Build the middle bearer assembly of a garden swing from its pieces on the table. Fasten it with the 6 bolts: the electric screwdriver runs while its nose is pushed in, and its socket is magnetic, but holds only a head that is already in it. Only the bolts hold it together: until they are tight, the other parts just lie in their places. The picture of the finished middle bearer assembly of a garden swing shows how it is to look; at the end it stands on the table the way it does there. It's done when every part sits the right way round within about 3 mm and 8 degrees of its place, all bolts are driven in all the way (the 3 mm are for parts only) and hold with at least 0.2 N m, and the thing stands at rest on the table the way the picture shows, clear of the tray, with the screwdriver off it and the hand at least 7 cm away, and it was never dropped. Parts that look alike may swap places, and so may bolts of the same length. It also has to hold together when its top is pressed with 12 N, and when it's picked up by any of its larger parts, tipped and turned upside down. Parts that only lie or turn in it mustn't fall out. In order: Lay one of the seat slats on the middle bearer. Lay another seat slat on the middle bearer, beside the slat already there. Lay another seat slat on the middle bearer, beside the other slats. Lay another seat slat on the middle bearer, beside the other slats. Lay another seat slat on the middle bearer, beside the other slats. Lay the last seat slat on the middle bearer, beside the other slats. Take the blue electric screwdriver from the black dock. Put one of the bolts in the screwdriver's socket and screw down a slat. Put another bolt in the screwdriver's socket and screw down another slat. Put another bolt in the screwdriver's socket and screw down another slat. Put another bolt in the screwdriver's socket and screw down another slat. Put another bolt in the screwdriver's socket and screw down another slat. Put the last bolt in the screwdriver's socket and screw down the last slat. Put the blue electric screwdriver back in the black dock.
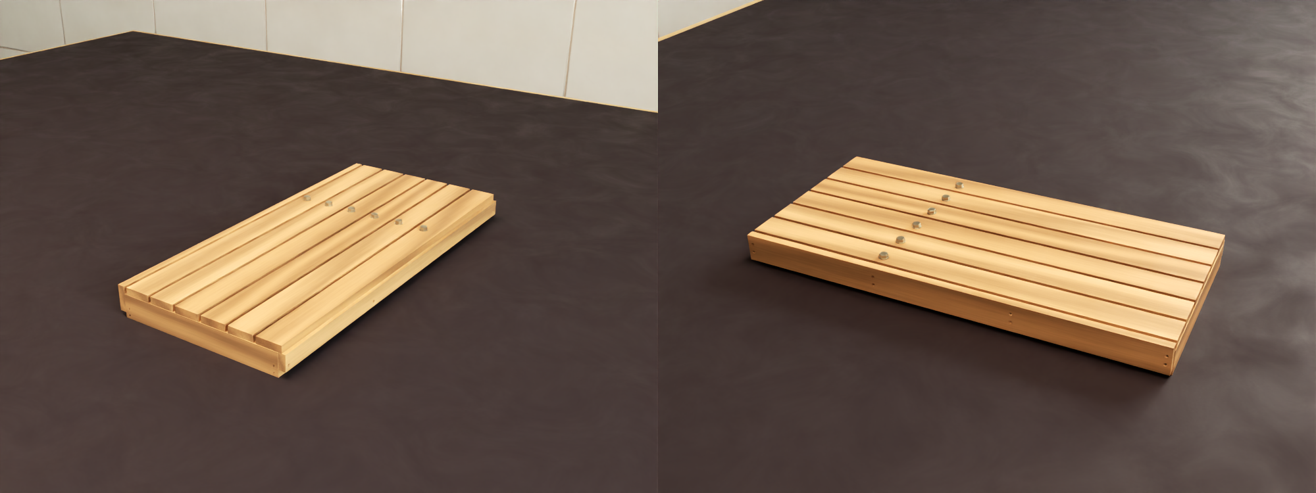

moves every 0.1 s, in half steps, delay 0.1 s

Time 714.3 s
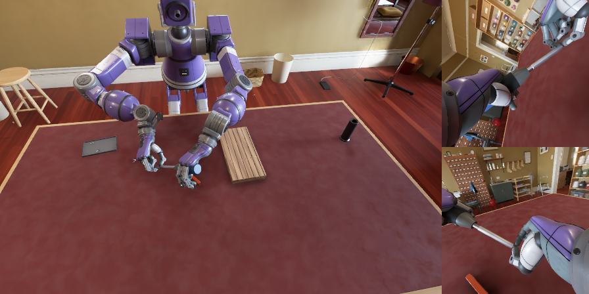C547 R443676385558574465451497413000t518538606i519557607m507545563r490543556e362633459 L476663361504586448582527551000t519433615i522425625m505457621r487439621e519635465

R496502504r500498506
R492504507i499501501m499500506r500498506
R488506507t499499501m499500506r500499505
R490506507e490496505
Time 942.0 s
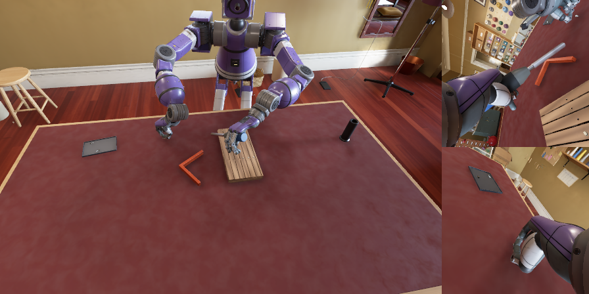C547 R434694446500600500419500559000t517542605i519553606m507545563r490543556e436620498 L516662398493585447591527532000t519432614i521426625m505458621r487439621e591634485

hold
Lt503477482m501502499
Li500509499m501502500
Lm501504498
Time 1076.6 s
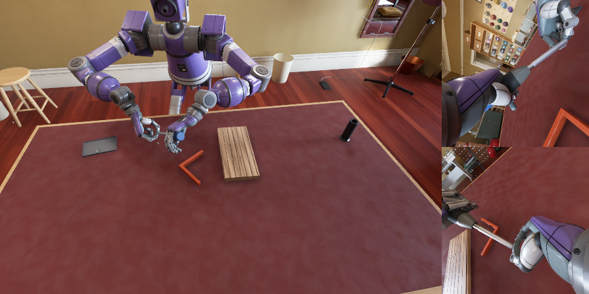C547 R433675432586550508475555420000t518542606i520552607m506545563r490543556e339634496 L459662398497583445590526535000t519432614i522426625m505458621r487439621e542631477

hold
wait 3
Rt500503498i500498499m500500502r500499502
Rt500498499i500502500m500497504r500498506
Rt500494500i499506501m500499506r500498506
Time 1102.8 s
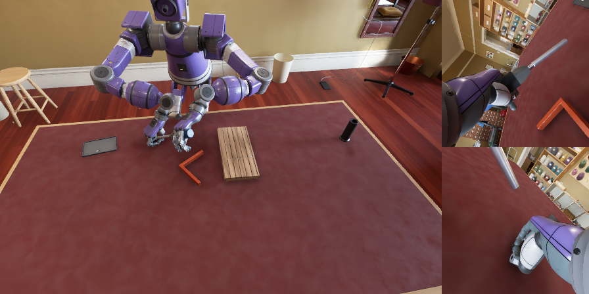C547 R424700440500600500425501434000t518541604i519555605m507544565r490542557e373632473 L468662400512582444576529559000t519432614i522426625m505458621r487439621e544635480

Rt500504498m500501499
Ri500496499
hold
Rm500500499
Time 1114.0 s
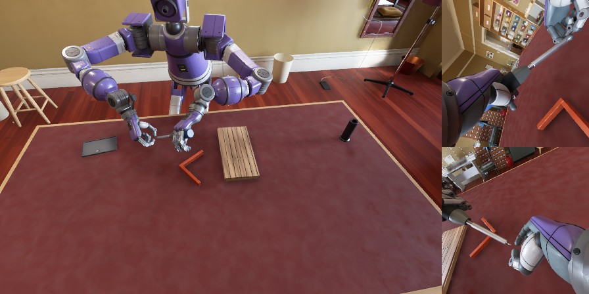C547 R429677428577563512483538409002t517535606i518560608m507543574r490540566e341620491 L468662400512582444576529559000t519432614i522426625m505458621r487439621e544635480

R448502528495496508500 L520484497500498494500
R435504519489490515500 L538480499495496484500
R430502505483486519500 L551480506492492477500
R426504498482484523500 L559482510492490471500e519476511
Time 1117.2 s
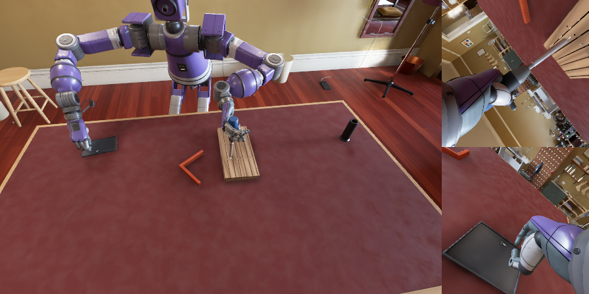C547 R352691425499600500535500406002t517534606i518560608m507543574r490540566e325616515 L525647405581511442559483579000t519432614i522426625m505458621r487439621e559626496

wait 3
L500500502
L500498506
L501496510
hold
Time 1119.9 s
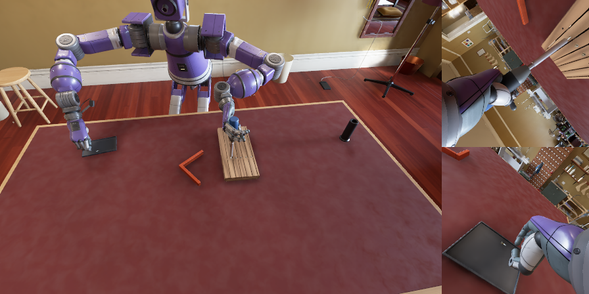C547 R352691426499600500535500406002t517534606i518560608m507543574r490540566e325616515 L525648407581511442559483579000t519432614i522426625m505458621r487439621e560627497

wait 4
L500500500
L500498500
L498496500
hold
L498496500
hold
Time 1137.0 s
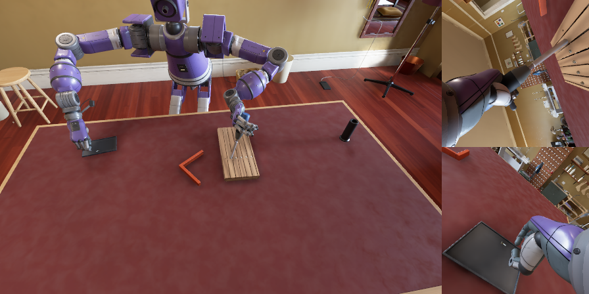C547 R352691425499600500535500406002t517534606i518560608m507543574r490540566e325615514 L535656419577512437559526577000t519432614i522426625m505458621r487439621e567626512

hold
hold
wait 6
L500494500
L500488502
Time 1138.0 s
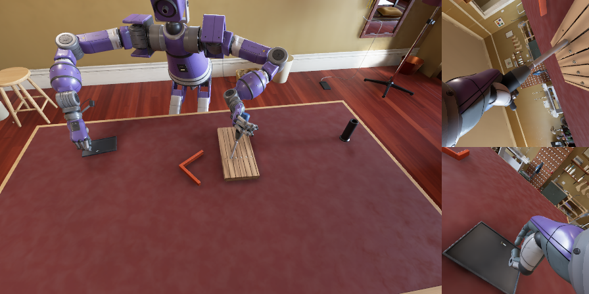C547 R352691425499600500535500406002t517534606i518560608m507543574r490540566e325615514 L535656419577512437559526577000t519432614i522426625m505458621r487439621e567626512

L498488502
L500490502
hold
hold
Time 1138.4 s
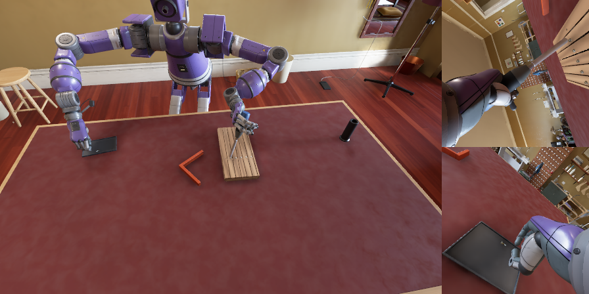C547 R352691425499600500535500406002t517534606i518560608m507543574r490540566e325615514 L535654420577512437558526577000t519432614i522426625m505458621r487439621e567625512

hold
hold
hold
hold
hold
hold
hold
hold
hold
hold
hold
hold
hold
hold
hold
hold
hold
hold
hold
hold
hold
hold
hold
hold
hold
hold
hold
hold
hold
hold
hold
hold
hold
hold
hold
hold
Lt503480485
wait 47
R500490500 L498490500
R500476500 L498474500
R506468502500490500500 L480470497505502508500
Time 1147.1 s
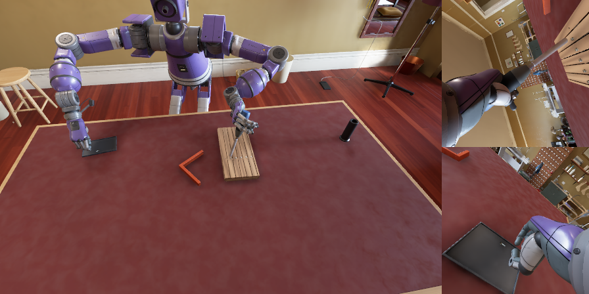C547 R352690425499600500535500406002t517534606i518560608m507543574r490540566e325615515 L535652420577512437559526577000t519432614i522426625m505458621r487439621e567625513

R514468503500476500500 L449476492511504515500e492498475
R518476505500466500500 L421490488518506523500
R520486504500462498500 L407500487522508526500
R523494506500462500500 L405508491522510528500
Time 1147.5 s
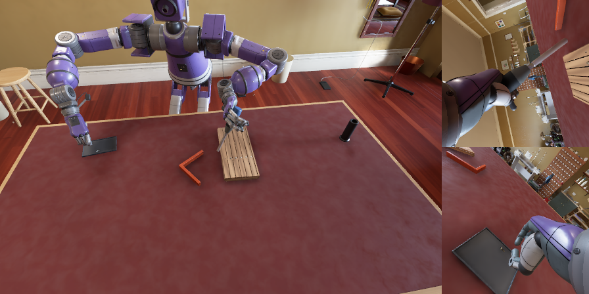C547 R355684426499600499552500415002t517534606i518560608m507543574r490540566e325614515 L522649418572527437558526577000t519432614i522426625m505458621r487439621e565625507

R527492508500462500500 L403506491520512531500e467516440
R525492508500464500500 L403506493520512531500
R525492508500462500500 L399502493520512531500
R523490506502464500500 L401502491520512529500
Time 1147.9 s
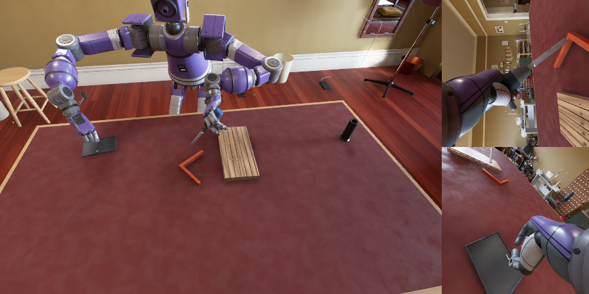C547 R361682428499600499575500433002t517534606i518560608m507543574r490540566e326616513 L500652416558552438559526576000t519432614i522426625m505458621r487439621e558629494

R523492506502464500500e512498477 L405504487520514529500e456508447
R521492506500462500500 L411506489518514529500
R520492504500462500500 L421506492516512527500
R522492504500462500500 L437506495512510521500
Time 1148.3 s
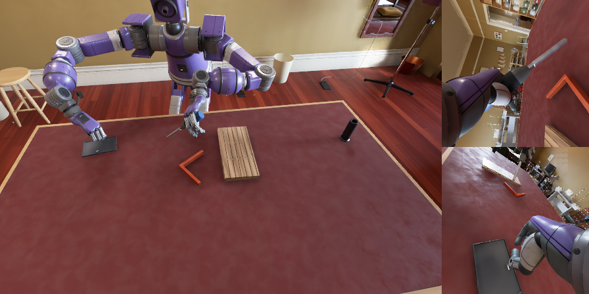C547 R366680429499600499591500458002t517534606i518560608m507543574r490540566e328616508 L478654414540571442561527575000t519432614i522426625m505458621r487439621e548632482

R523492506502464500500 L458502495507506516500
R523490508500464500500 L474500496505504510500
R523492508500462500500
R521492506500464500500e520494472
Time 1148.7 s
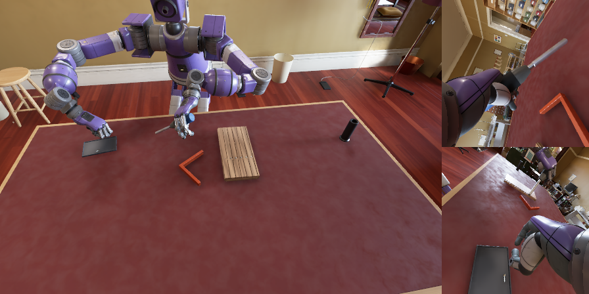C547 R371678431500600499599500485002t517534606i518560608m507543574r490540566e331617502 L470655413530577444561529574000t519432614i522426625m505458621r487439621e542634478

R525492508502462500500
R525492508502462500500
R521494508500464500500 L500500502
R521492506500464500500
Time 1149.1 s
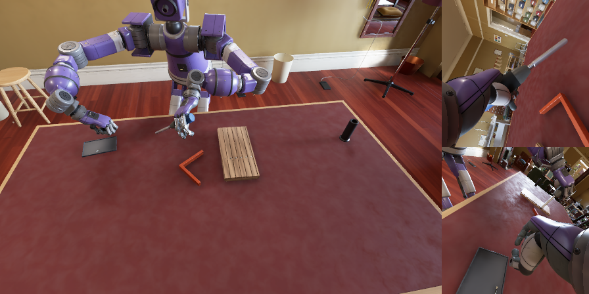C547 R376677432500600500599500514002t517534606i518560608m507543574r490540566e336617496 L470655413530577444561529573000t519432614i522426625m505458621r487439621e542634478

R523492506500464502500
R525492506500462502500
R522490504500464500500e528492472
R523492506500464500500
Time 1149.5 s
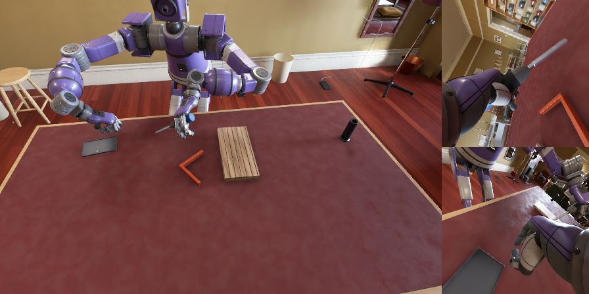C547 R381675434500600499591501542002t517534606i518560608m507543574r490540566e341617491 L470655413530577444561529573000t519432614i522426625m505458621r487439621e542634478

R525494508500462500500
R527494508502462500500
R527492506502462500500
R525492506500464500500
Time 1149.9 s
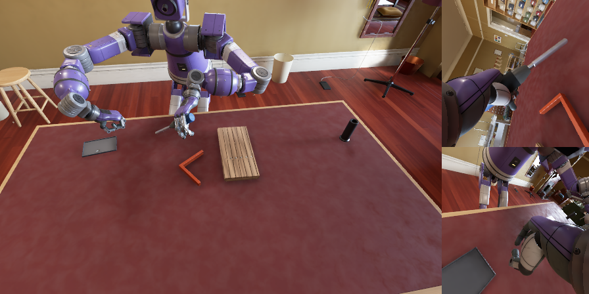C547 R386673435500600500575500566002t517534606i518560608m507543574r490540566e347616485 L470655413531577444561529573000t519432614i522426625m505458621r487439621e542633479

R525492506500464500500e528490478
R525492506500462502500
R523492508500462502500
R523492508500462500500
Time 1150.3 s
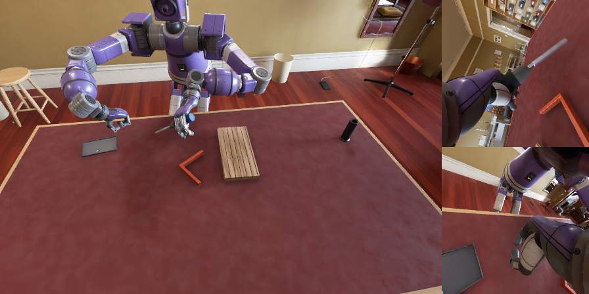C547 R392671437500600500554500584002t517534606i518560608m507543574r490540566e353615480 L470655413530577444561529573000t519432614i522426625m505458621r487439621e542634478

R523492508500462500500
R523490508500464500500
R523490508500464500500e525488486
R523492506500466500500
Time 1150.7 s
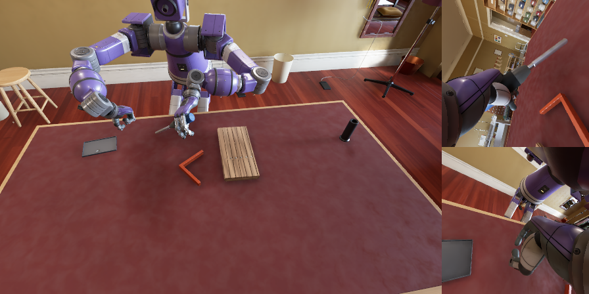C547 R397669439500600500527500596002t517534606i518560608m507543574r490540566e359614477 L470655413530577444561529573000t519432614i522426625m505458621r487439621e542634478

R516494505500472500500e519486491
R510496505500482500500
hold
hold
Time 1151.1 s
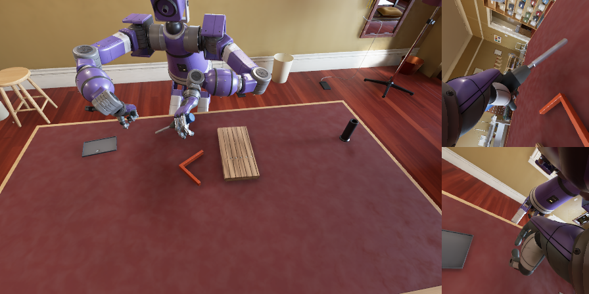C547 R400668440500600500510500600002t517534606i518560608m507543574r490540566e363611475 L470655413530577444561529573000t519432614i522426625m505458621r487439621e542634478

hold
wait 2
B500499501
B500496503
B499492506
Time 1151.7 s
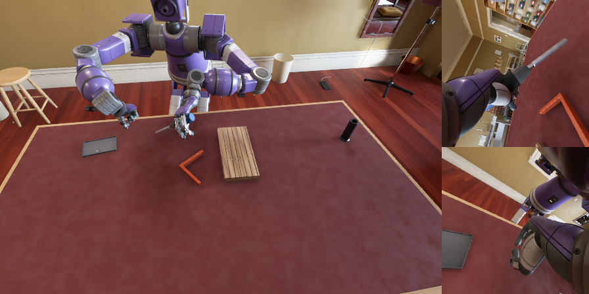C547 R400668440500600500510500600002t517534606i518560608m507543574r490540566e363611475 L470655413530577444561529574000t519432614i522426625m505458621r487439621e542634478

B499489508
B499486510
B498483512
B498480514
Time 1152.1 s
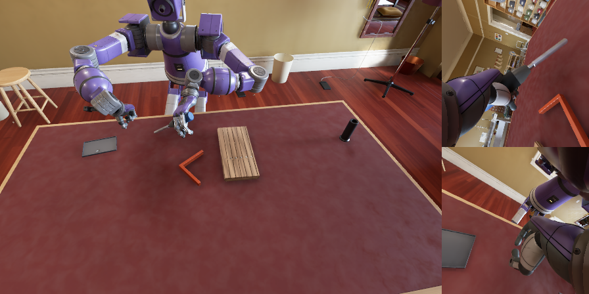C547 R398668439500600500507500600002t517534606i518560608m507543574r490540566e360611473 L469655415532577445559529575000t519432614i522426625m505458621r487439621e540634482

B498477517
B498475519
B498473520
B497470522
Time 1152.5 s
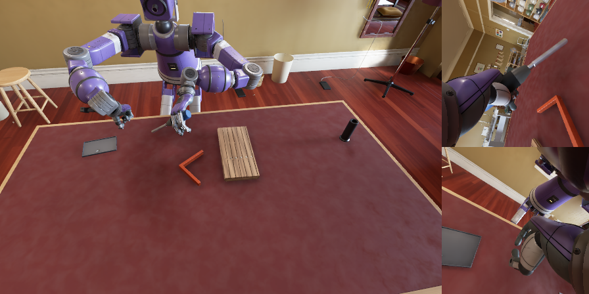C547 R394668439500600500502500600002t517534606i518560608m507543574r490540566e355611471 L466655418535577447555529578000t519432614i522426625m505458621r487439621e534634488

B497468523
B497467524
B497465526
B497463527
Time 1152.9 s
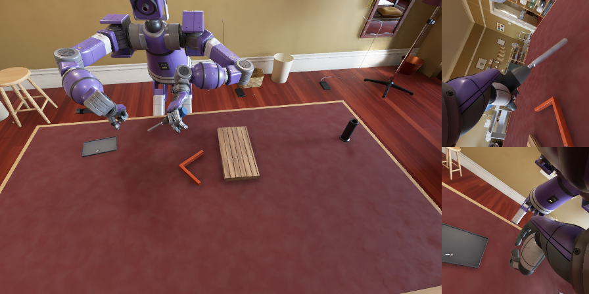C547 R389668438500600500494500600002t517534606i518560608m507543574r490540566e348611467 L462655422539577449549529582000t519432614i522426625m505458621r487439621e525634497

B497462527
B497462528
B497462529
B497461529
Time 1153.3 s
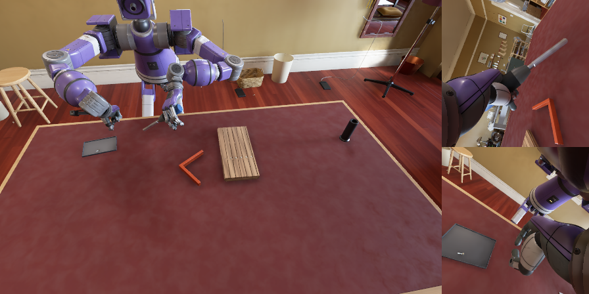C547 R383668436500600500486500599002t517534606i518560608m507543574r490540566e340611462 L457655427543577453542529586000t519432614i522426625m505458621r487439621e514634506

B497462527
B497461528
B497462528
B498463527
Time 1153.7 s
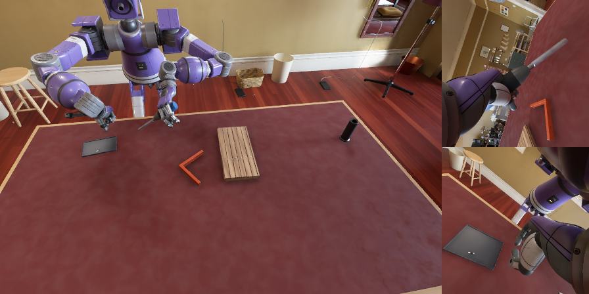C547 R377668434500600500477500597002t517534606i518560608m507543574r490540566e332611456 L452655431547577457534529589000t519432614i522426625m505458621r487439621e501634515

B498465526
B497466525
B497468523
B497470522
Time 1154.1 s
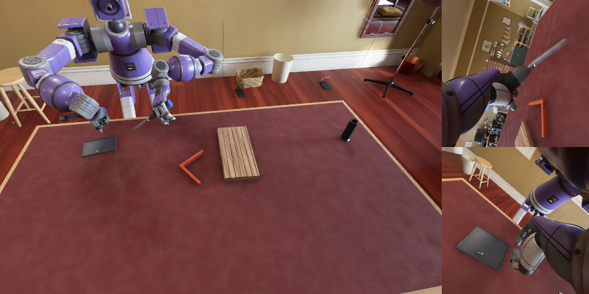C547 R372668431500600500470500595002t517534606i518560608m507543574r490540566e325611449 L447655434550577461527529592000t519432614i522426625m505458621r487439621e489634522

B498472521
B498474519
B498476517
B498480515
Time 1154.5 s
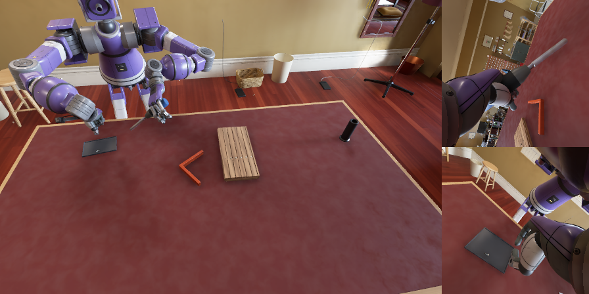C547 R368668429500600500464500593002t517534606i518560608m507543574r490540566e320611444 L443655437552577464522529593000t519432614i522426625m505458621r487439621e479634527

B498482513
B499485511
B499488509
B499492506
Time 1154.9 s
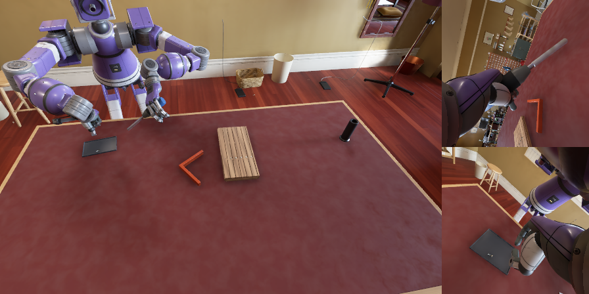C547 R366668427501600500460500592002t517534606i518560608m507543574r490540566e317611440 L440655438554577466518529594000t519432614i522426625m505458621r487439621e472634530

B499495504
hold
Lm500506496
Lt502480485
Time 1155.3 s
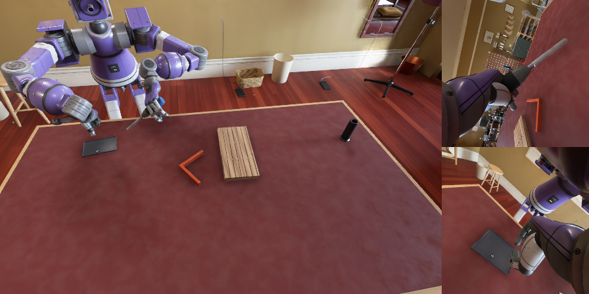C547 R365668427501600500459500591002t517534606i518560608m507543574r490540566e316611439 L439655438554577466517529594000t519432614i522426625m505458621r487439621e470634531

Lm500506497
Lm500505498
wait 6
L500500500
L500510500
L500520500
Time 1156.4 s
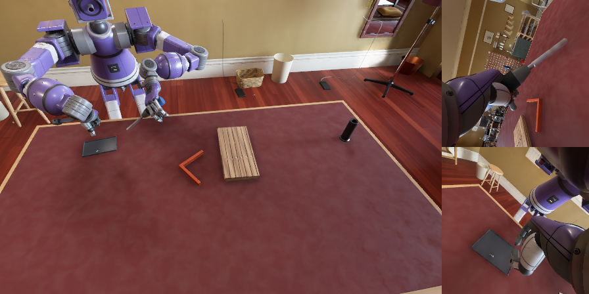C547 R365668427500600500459500591002t517534606i518560608m507543574r490540566e316611439 L440655438554577466517529594000t519432614i522426625m505458621r487439621e470634531

L500522500
L498518500
L498508500t503480485
hold
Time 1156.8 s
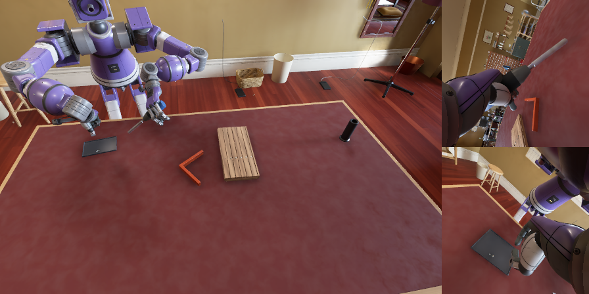C547 R366668427500600500459500591002t517534606i518560608m507543574r490540566e316611439 L440660438554577467517529594000t519432614i522426625m505458621r487439621e470636532

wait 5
R500502500
R502514502
R506530502
R510550501500498500500 L500500500
